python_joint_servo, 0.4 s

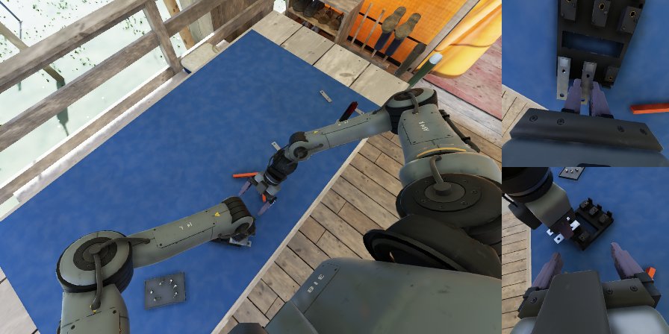R joints 36 63 -83 110 -29 8 28, 309 -145 106, 0 75 -67, 100 0 0, 94. L joints 73 -8 -125 95 -59 -20 49, 257 -50 55, 1 0 -100, 59 -81 0, 19. Torso joints 519. Base. Head -43 69. Camera 201 -38 867, 26 -25 -93, -69 -73 0
right.servo_j([0.634, 1.102, -1.454, 1.914, -0.511, 0.142, 0.482])
right.gripper.move(0.094)
left.servo_j([1.268, -0.137, -2.182, 1.652, -1.028, -0.343, 0.849])
left.gripper.move(0.019)
torso.move(0.519)
base.move(0.000, 0.000, 0.000)
head.move(-0.759, 1.200)

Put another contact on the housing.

left.servo_j([1.265, -0.141, -2.185, 1.654, -1.030, -0.356, 0.857])
left.gripper.move(0.008)
